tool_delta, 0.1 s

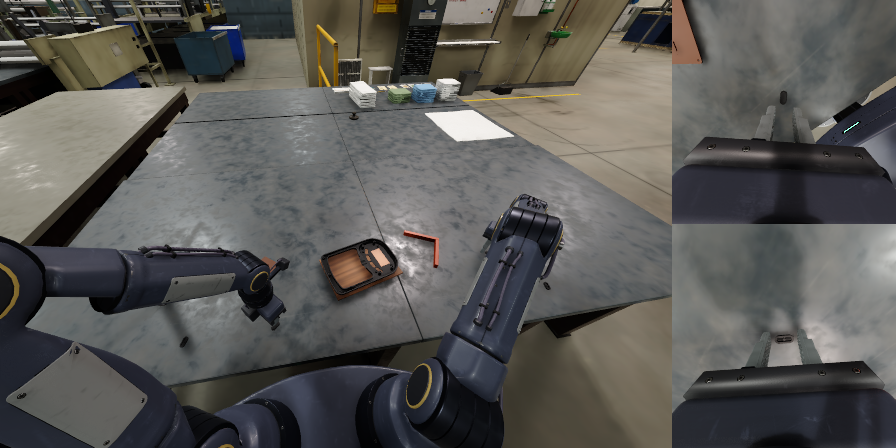R 570 670 497, 1 100 1, -77 0 64, 38. L -178 611 241, 0 100 0, 79 0 -61, 24. Base. Head -9 46. Camera 685, 0 72 69, 100 0 0

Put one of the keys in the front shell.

R500500500500500500486 L500500500
